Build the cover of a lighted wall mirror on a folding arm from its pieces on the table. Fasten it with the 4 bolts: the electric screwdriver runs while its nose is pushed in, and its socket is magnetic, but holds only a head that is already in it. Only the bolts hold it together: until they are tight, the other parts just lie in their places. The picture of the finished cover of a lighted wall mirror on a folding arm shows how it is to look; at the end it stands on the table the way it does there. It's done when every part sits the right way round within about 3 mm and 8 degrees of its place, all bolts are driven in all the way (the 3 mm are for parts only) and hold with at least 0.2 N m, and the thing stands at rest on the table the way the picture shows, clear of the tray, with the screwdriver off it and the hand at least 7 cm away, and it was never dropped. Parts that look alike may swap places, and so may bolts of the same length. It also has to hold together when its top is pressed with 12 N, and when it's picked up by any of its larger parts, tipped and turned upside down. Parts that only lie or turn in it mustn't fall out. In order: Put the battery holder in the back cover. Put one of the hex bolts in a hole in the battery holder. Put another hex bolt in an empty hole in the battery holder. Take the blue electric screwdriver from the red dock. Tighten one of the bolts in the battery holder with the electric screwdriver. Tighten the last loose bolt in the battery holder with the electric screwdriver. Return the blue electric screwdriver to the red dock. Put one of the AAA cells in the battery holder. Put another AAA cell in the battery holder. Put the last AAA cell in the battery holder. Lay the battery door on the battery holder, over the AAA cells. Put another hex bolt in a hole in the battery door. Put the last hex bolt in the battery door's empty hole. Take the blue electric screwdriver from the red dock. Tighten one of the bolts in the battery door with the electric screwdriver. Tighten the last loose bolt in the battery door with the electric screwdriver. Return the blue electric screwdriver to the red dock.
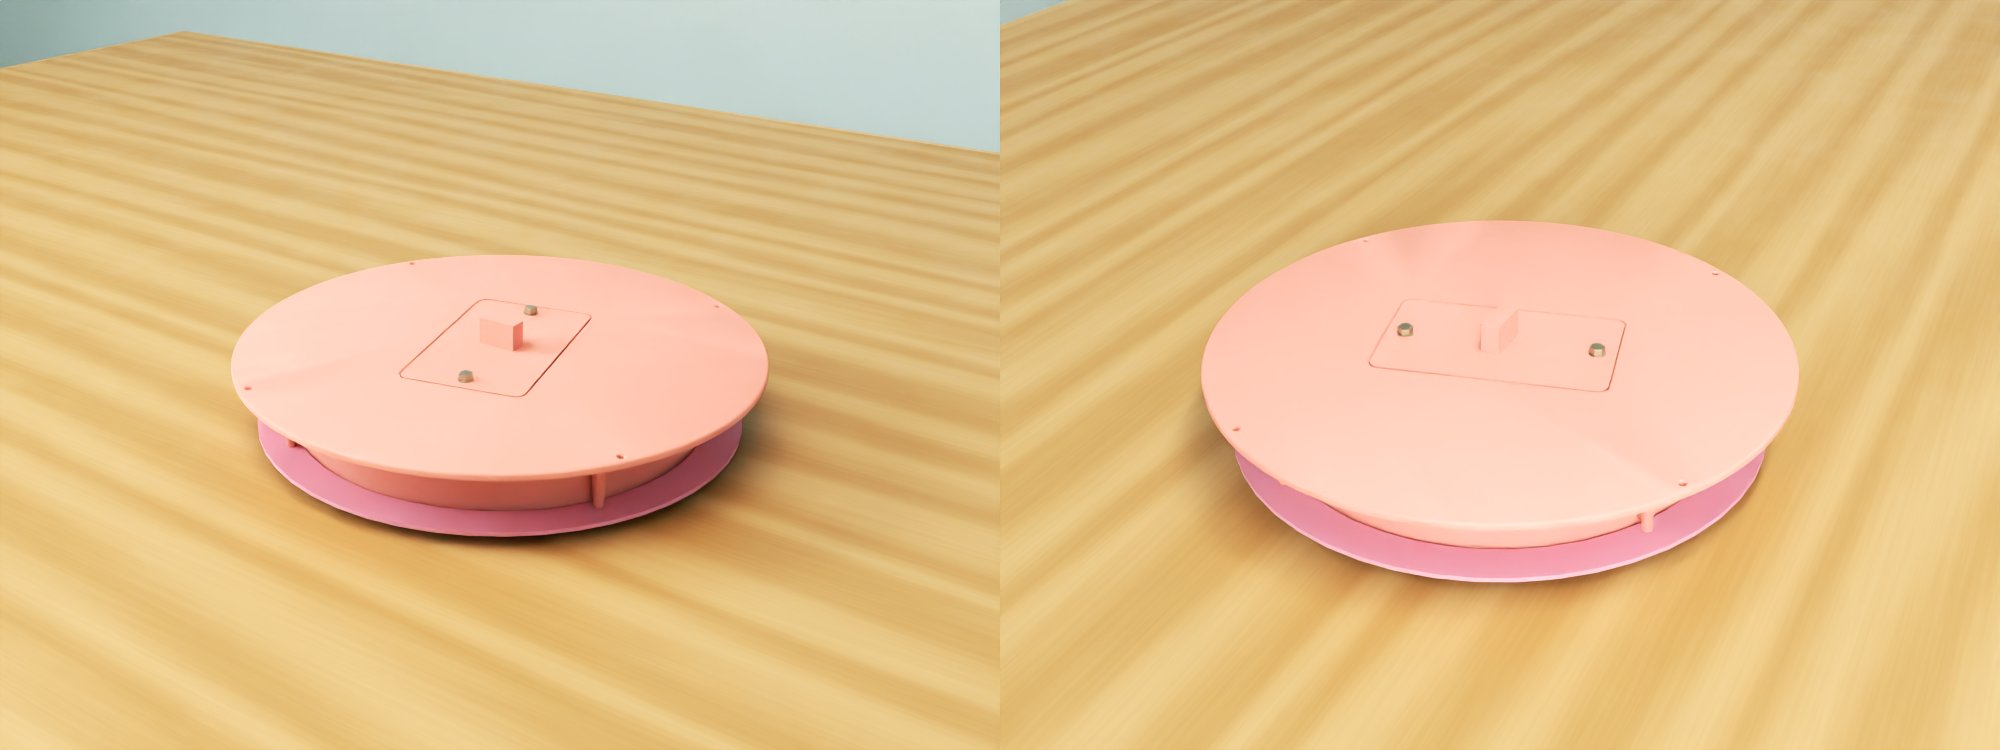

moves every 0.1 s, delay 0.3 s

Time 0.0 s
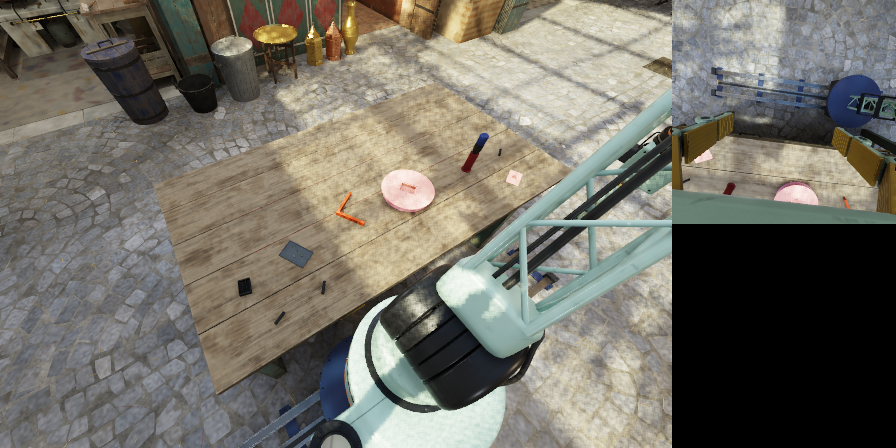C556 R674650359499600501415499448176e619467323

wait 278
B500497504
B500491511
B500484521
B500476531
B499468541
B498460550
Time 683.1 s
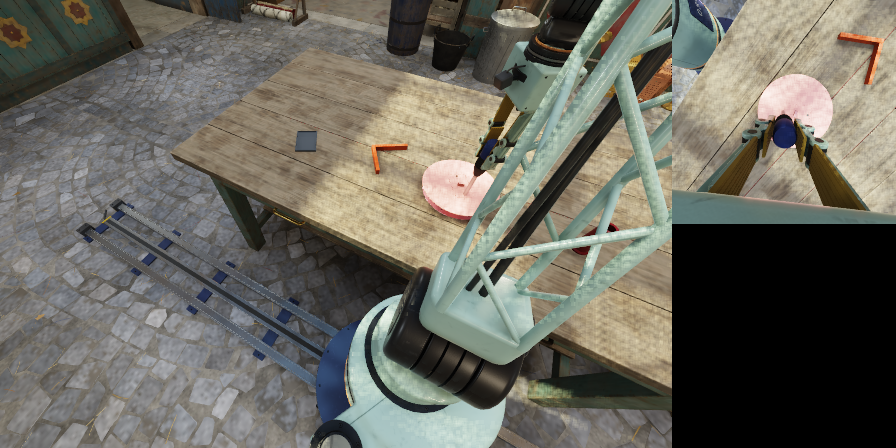C556 R596617383502600501495499600037e560442314

R499505500
R500506500
hold
R500506499
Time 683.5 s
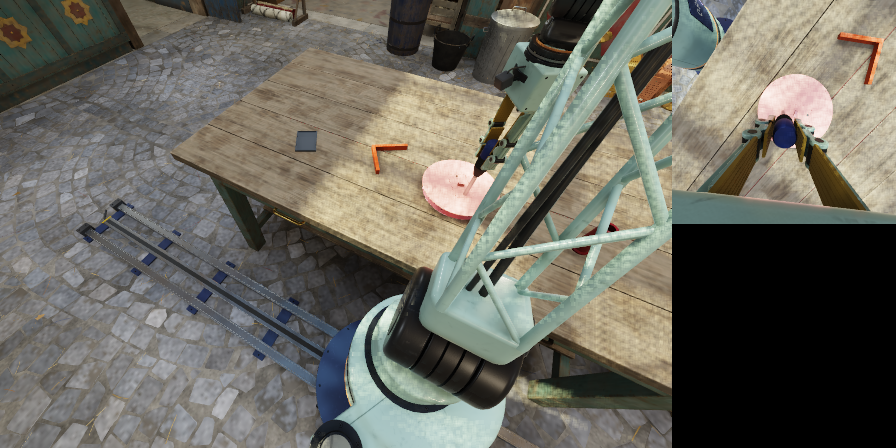C556 R596617383502600502495499600037e560442314

R499506499
hold
R499506500
hold
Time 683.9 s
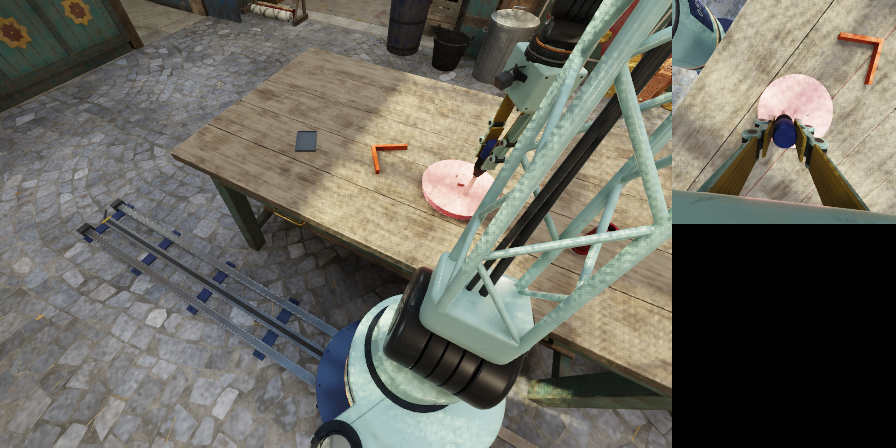C556 R596617383501600501495499600037e561442315

hold
hold
hold
hold
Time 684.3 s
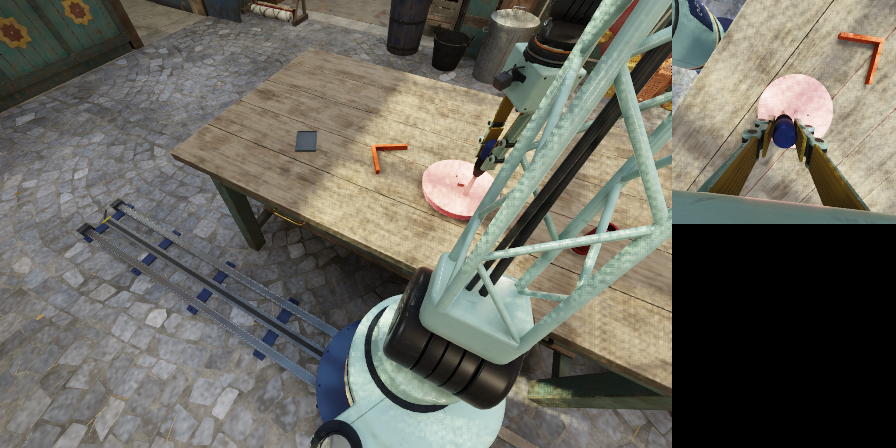C556 R596617383502600501495499600037e560442315

hold
hold
hold
hold
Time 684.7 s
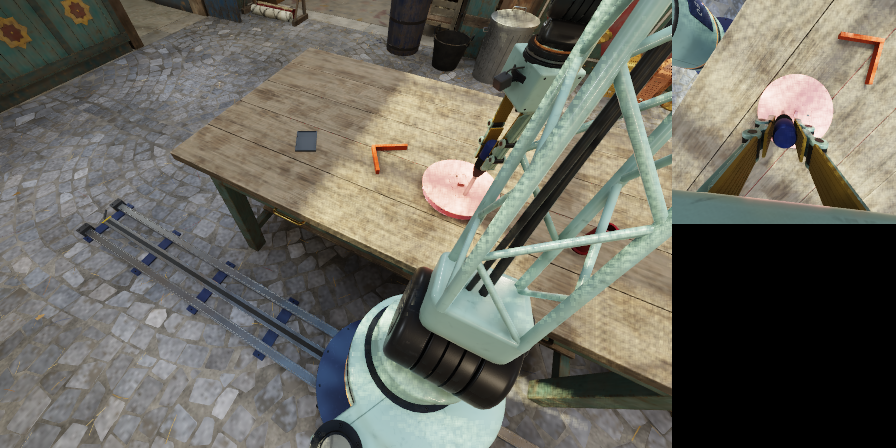C556 R596617383502600501495499600037e561442315

hold
hold
hold
hold
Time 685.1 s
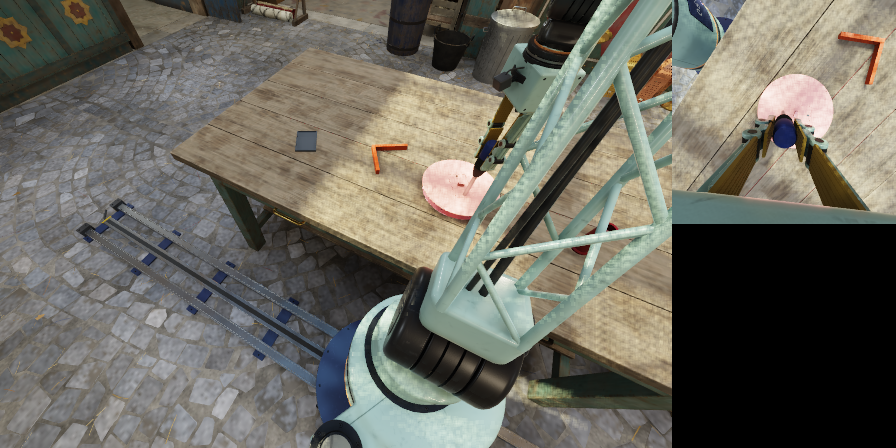C556 R596617383502600501495499600037e561442315

hold
hold
hold
hold
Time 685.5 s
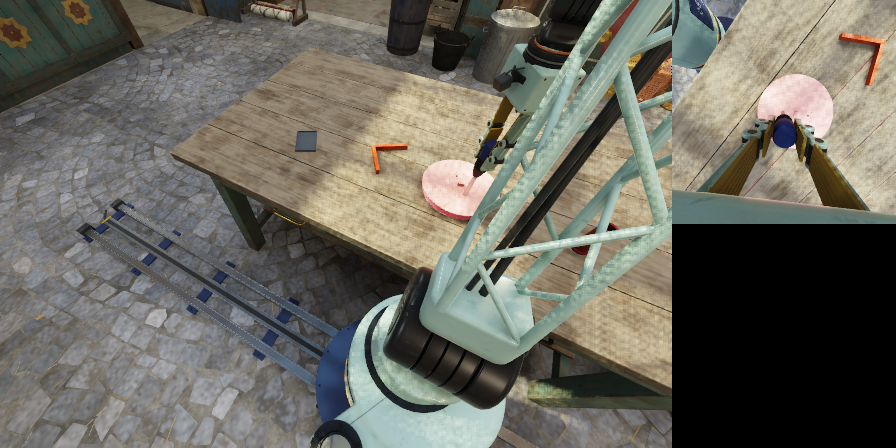C556 R596617383502600501495499600037e561442315

hold
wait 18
R499504500499500500500
R500504503497500500500
R500504506495500500500
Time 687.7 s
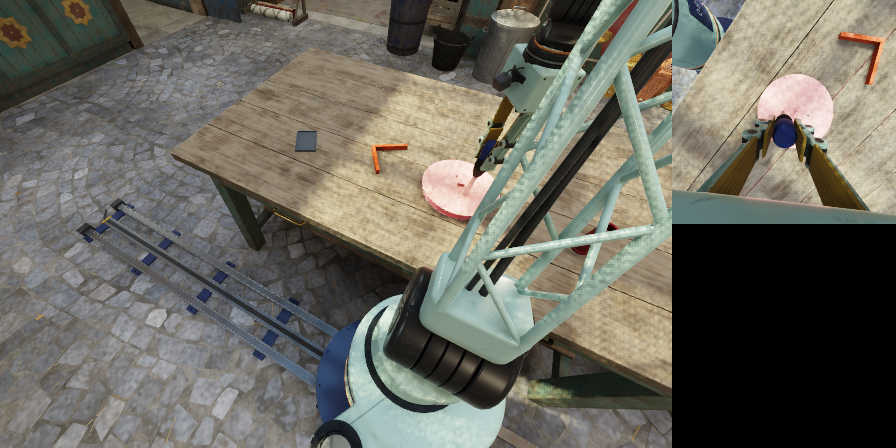C556 R596617383502600501495499600037e561442315

R500504509493500501500
R499504511493500500500
R499505512493500500500
R499506513493500500500
